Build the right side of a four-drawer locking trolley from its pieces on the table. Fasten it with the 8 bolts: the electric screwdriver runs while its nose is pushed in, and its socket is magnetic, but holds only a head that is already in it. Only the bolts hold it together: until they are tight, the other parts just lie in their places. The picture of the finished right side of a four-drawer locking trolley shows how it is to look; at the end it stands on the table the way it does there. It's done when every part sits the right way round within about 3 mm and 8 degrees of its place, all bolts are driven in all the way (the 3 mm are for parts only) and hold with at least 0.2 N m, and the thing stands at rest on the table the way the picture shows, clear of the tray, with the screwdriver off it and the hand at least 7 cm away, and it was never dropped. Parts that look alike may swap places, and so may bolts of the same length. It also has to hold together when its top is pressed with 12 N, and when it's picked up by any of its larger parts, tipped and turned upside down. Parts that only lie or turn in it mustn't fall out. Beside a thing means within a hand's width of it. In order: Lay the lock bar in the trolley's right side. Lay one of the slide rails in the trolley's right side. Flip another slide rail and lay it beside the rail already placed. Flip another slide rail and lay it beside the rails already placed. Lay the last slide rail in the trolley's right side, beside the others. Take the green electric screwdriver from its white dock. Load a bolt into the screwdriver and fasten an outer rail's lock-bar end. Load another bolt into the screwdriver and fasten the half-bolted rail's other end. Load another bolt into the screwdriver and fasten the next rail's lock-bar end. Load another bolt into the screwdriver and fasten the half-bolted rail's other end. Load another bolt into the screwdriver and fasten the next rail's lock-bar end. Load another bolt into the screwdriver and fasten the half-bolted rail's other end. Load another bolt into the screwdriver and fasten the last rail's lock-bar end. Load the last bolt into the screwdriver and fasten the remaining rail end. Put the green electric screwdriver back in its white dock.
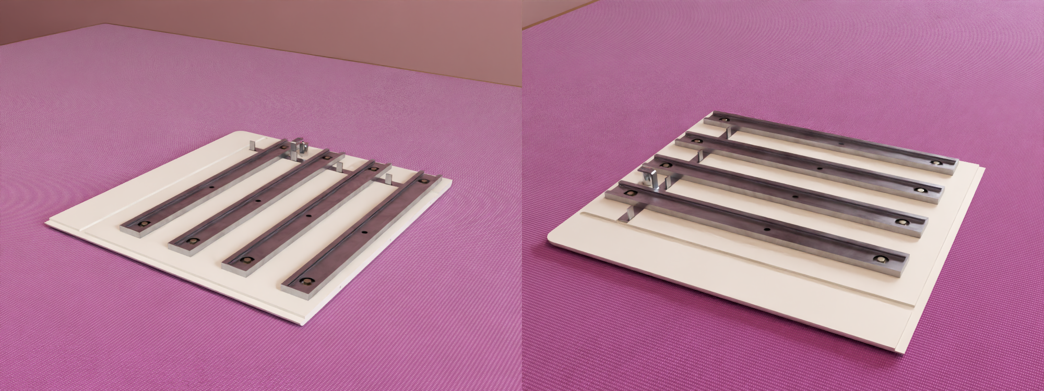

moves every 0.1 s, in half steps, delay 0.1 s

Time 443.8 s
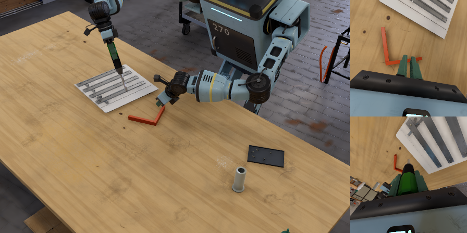C540 R436766669527593475480531593033e449721754 L495803632459583537553489584009e592750593

R425490496516468529500 L597506454505456482500
R425488496517468527500 L600508453503456481500
R429488496517470527500 L600510453503456481500
R435492499517470527500 L601510452503454481500
R448502500516476522500 L598510452504456484500
